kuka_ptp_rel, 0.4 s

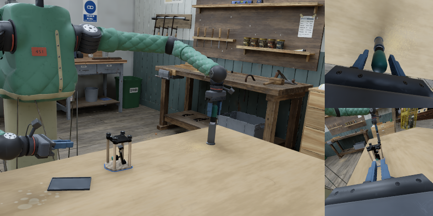R joints 56 60 -85 112 -17 35 -106, 632 -115 917, -1 99 -15, 100 1 0, 12. L joints 60 87 -73 102 86 -78 15, 622 687 927, 0 -2 -100, 0 -100 2, 58. Torso joints 721. Camera 1699 -584 1344, -74 63 -24, 64 77 5

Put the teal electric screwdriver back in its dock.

L: PTP_REL {A1 0.11, A2 0.04, A3 0.19, A4 0.08, A5 0.01, A6 -0.46, A7 0.05}
